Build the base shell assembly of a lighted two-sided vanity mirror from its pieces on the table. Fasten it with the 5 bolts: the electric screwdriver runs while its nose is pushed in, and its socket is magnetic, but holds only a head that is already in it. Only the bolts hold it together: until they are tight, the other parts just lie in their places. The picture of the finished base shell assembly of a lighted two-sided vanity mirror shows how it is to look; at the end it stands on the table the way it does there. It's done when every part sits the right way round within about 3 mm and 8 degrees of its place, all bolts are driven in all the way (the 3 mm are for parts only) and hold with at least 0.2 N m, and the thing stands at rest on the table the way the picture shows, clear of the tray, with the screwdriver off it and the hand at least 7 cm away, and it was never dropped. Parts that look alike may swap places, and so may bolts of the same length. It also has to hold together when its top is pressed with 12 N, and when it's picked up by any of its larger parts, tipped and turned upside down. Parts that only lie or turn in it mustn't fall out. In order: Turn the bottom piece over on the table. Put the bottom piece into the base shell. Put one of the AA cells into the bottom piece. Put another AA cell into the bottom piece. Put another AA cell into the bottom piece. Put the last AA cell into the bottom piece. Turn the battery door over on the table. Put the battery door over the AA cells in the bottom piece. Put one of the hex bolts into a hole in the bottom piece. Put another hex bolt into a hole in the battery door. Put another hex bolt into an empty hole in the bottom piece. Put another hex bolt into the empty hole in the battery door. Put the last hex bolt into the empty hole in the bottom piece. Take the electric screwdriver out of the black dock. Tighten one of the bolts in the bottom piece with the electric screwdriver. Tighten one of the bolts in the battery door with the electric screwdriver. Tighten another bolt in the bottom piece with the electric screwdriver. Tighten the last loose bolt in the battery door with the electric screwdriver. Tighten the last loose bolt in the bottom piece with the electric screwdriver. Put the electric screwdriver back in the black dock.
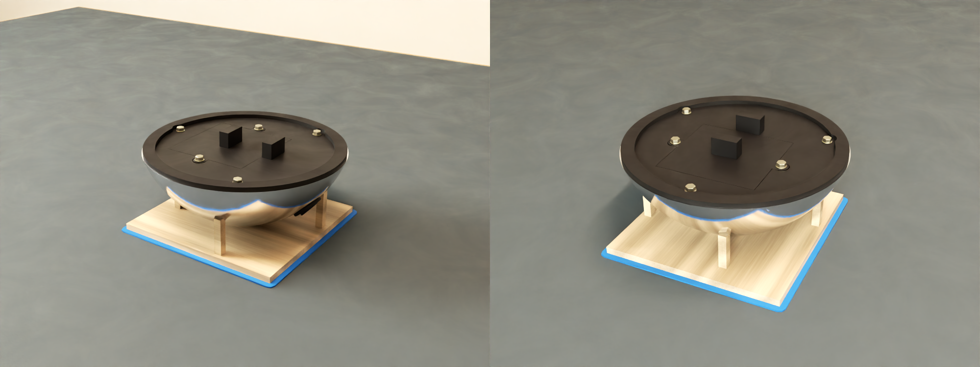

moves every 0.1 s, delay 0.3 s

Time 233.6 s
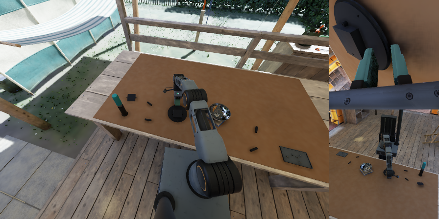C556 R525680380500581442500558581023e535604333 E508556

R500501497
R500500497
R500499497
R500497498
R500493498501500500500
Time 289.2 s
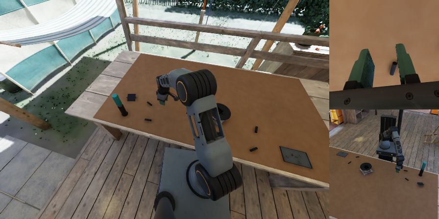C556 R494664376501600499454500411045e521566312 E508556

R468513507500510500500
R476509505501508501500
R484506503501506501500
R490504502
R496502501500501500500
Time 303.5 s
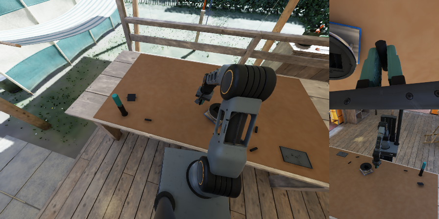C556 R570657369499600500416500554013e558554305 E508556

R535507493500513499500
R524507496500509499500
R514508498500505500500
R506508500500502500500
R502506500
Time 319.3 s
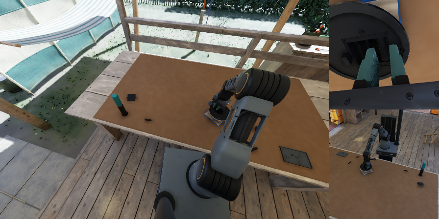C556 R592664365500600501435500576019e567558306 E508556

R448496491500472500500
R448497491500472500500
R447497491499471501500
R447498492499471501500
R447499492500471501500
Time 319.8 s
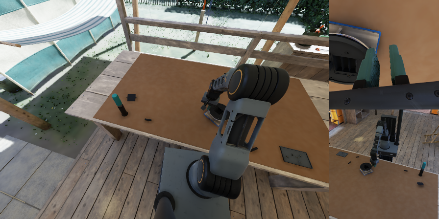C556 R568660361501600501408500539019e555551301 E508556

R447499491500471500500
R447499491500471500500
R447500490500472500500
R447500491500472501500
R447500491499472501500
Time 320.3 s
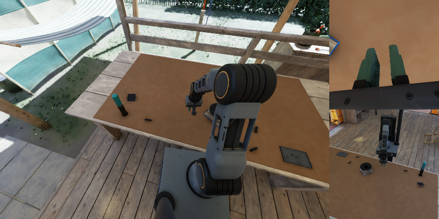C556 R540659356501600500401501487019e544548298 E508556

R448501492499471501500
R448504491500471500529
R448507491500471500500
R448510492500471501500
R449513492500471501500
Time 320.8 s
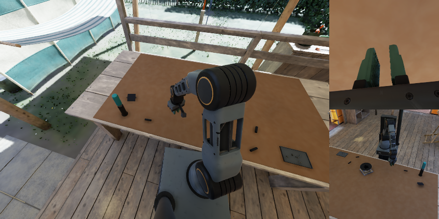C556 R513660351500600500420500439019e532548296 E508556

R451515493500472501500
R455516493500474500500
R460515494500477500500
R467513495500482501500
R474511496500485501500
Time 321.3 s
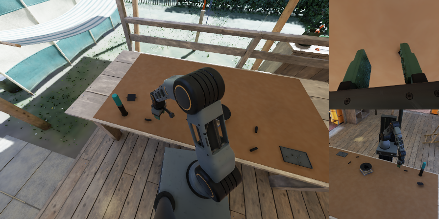C556 R487667347500600500460500408048e518554299 E508556

R482508497500490500500
R488504498500493500500
R495502499
hold
hold
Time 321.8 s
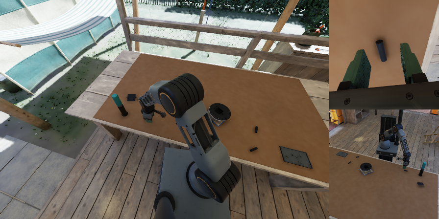C556 R475672345501600500484500401048e511559300 E508556

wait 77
R499501501500500500477
R496507503500501500500
R493513506
R490518508500502500500
R488519509
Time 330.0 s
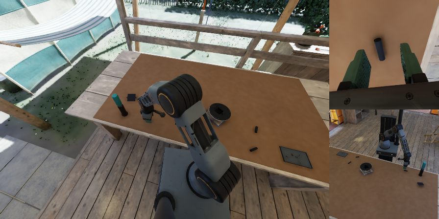C556 R474673345500600500484500401047e510560300 E508556

R491518506
R496514503500501500500
R500509501
R500505501
R500503500
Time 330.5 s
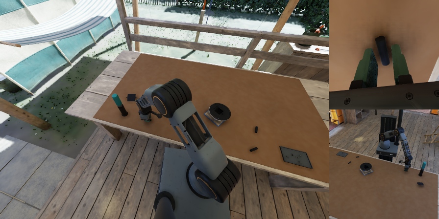C556 R469682348500600500482500402025e505568305 E508556

R500503500
hold
hold
R500500500500500501475
hold
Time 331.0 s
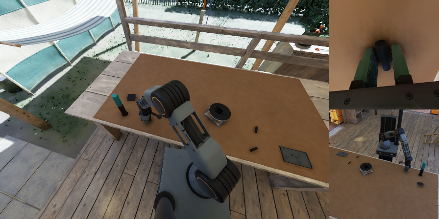C556 R469684349500600500481500402025e505570306 E508556

R500500500500500500500
hold
hold
hold
hold
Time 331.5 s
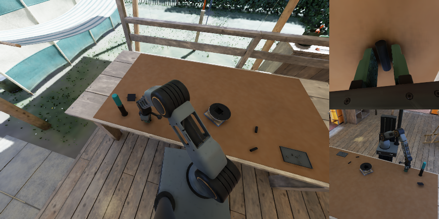C556 R469684349500600500481500402025e505570306 E508556

hold
hold
hold
hold
hold
hold
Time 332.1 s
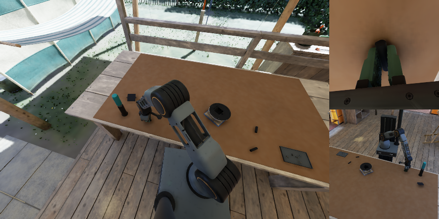C556 R469684349500600500481500402013e505570306 E508556

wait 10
R501494500
R502485500
R508476501500504500500
R517471501500510500500
R529470502500516500500
R538471503500522500500
R544473504499525500500
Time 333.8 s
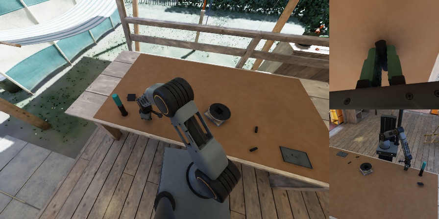C556 R473675349500600500475500403013e509564303 E508556

R546474504499526500500
R547477503500526499500
R548480504500526499500
R550485504500526499500
R551489504500526500500
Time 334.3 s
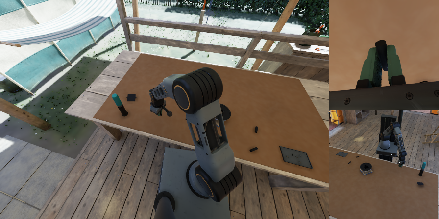C556 R495661351499600500437499423013e523551298 E508556

R552493504500526500500
R553497504500526499500
R554500505500525499500
R553501505500525499500
R553500505500526500500
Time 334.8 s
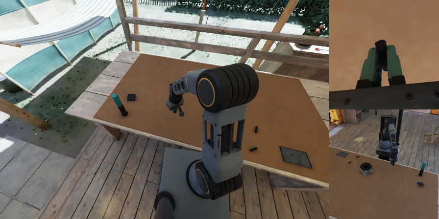C556 R521656353499600500408499460013e536546294 E508556

R553500505500526500500
R553500505500525499500
R554500505500525499500
R554502505500525499500
R553503505500525500500
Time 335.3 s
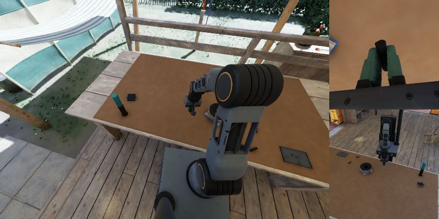C556 R549656355499600500400499505013e547546295 E508556

R553505505500526500500
R553506505500526499500
R552507504500525499500
R550507504500523499500
R544507504500521499500
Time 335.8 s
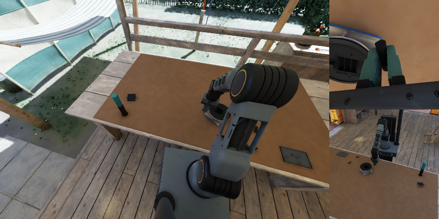C556 R576658358499600500413499549013e559549299 E508556

R538506504500518500500
R527507503500513500500
R518508501500509499500
R509509501500505499500
R503507501
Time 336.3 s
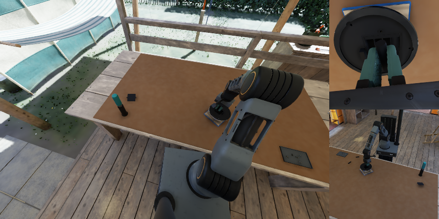C556 R597661359499600500435500576013e569555302 E508556

R500505500
hold
R500501500
hold
hold
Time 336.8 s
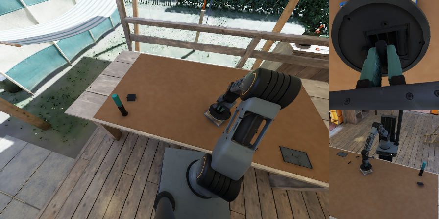C556 R600664360500600500438500579013e571557304 E508556

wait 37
R500501500501500499500
R500503501503500498500
R500504501504500496500
R501505501504500495500
R500505500503500496500
R500505501
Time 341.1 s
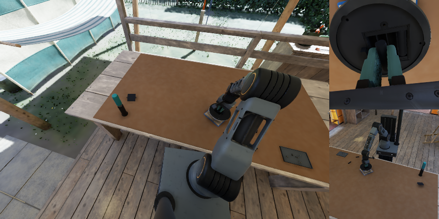C556 R600665360503600503438499579013e570557304 E508556

R500505500
R500504500
R499503499499500501500
R499502499498500502500
R499502500497500504500
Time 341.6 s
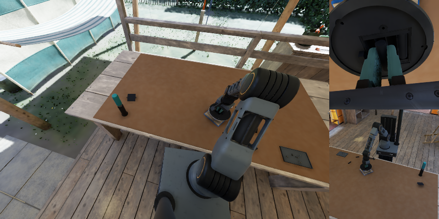C556 R600668360507600506438500579013e570557304 E508556

R500502500497500505500
R500501500497500504500
hold
R500500500
hold
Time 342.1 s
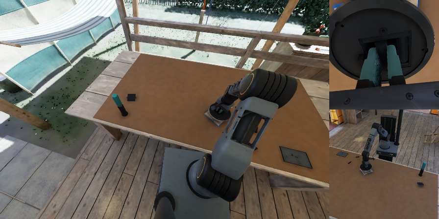C556 R599669360500600501438499579013e572559306 E508556

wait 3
R500500500500500501514
R500500500500500501506
R500500500500500500500
hold
hold
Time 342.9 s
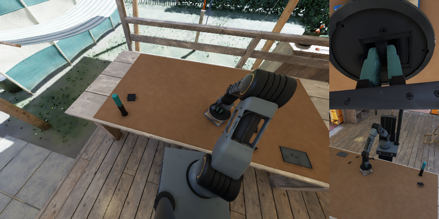C556 R599669360499600501438499579013e572559306 E508556

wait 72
R501496500
R502488499
R509482495500499500500
R521482488500496500500
R534484482500494500500
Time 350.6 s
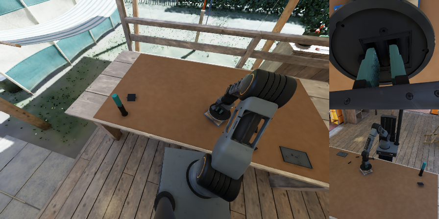C556 R600668360500600501438499579019e572558305 E508556

R543489477499493500500
R547493475499492500500
R548497474500492500500
R548499475500492499500
R547501475499492499500
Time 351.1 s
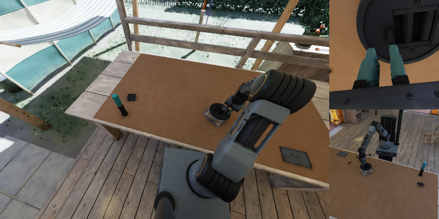C556 R615660352499600500431499573019e578556298 E508556

R546504476499492500529
R547508476500492500500
R545513476500492500500
R541518477500492499500
R535520481500493499500
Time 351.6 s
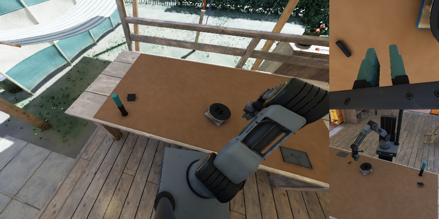C556 R639660339499600500422499562019e590561293 E508556

R528519485500494499500
R521516489500496500500
R514511493500497500500
R508507496
R503503498
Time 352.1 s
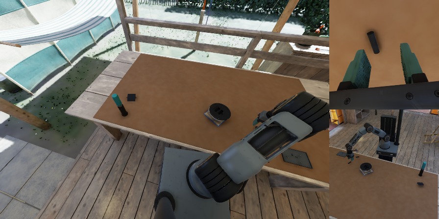C556 R658669329499600501414499551048e601571291 E508556

hold
hold
hold
hold
hold
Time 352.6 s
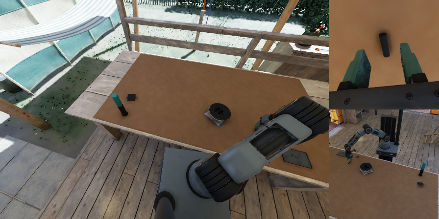C556 R661672327499600501413499550048e603572291 E508556

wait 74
R501500500500500500477
R503503504
R505506509
R507511514500501500500
R510514517
R511516517500501500500
R509515515500501500500
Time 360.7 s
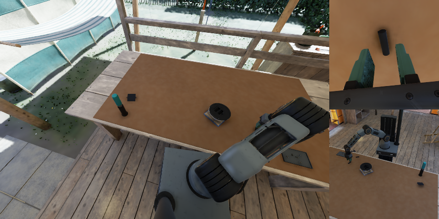C556 R663674331499600500414499550027e604576293 E508556

R505513509500501499500
R502510504
R501507501
R501505500
R500504500
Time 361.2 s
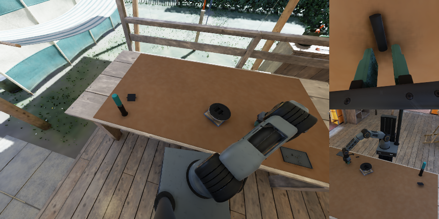C556 R667682337500600500414500552025e607586297 E508556

R500503500
hold
R500501500
R500500500500500500475
hold
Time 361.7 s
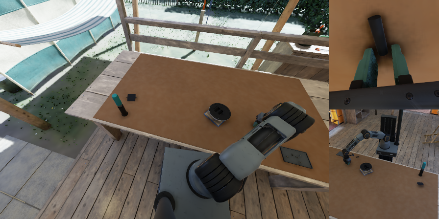C556 R667684337500600500414500552025e608588297 E508556

hold
hold
hold
hold
hold
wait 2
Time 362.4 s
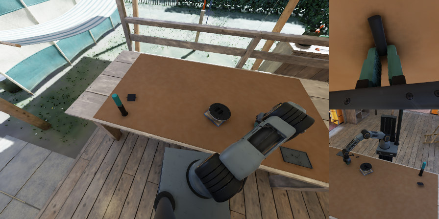C556 R667683337500600500414500552013e608588297 E508556

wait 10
R500497500
R499489500
R497480500500497500500
R492473502500489500500
R486470503500478500500
R479468505500468500500
R474469505499462500500
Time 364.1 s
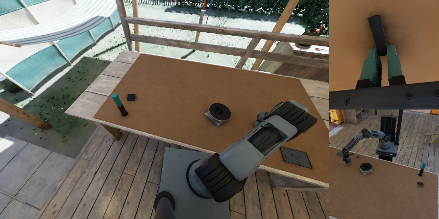C556 R666678337500600500413500549013e606582296 E508556

R471472506499459501500
R469475507499458501500
R467479508500459500500
R464484508500459500500
R462490508500458500500
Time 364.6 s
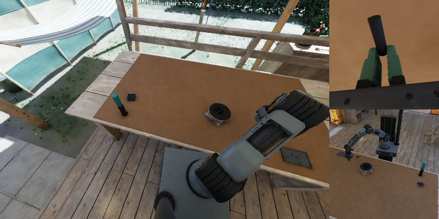C556 R654662340500600500401500488013e596567295 E508556

R461494509500458501500
R459497509500459501500
R458499509500459500500
R458500509500459500500
R458500509500459500500
